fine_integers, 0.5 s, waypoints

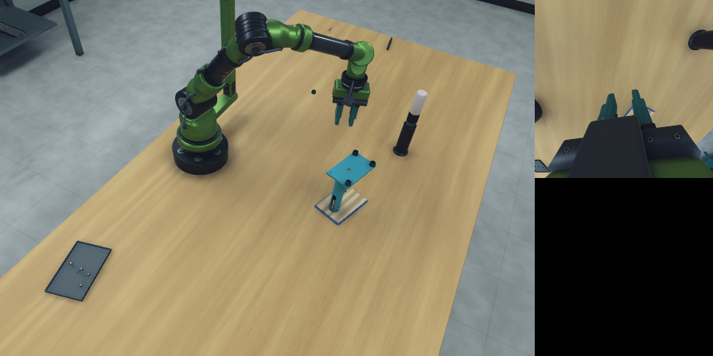R 365 218 912, -1 -1 -100, 92 40 -1, 30. Camera 613 -773 1724, -30 61 -74, 87 48 4
36515,21766,91182,-17164,-26259,179,2953

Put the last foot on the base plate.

25669,36423,85856,-14508,-27850,81,2953
